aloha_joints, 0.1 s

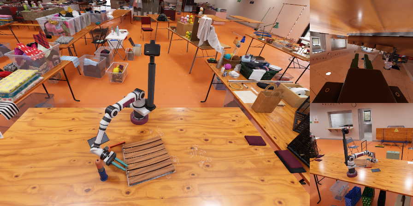R joints -9 80 64 47 106 2, 421 309 73, -26 96 -13, -96 -26 0, 16. Camera 667 728 979, -61 -50 -62, -66 75 5
[-0.156, 1.393, 1.120, 0.815, 1.847, 0.039, 0.20]

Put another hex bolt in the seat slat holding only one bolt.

[-0.095, 1.274, 1.207, 0.696, 1.765, 0.013, 0.20]
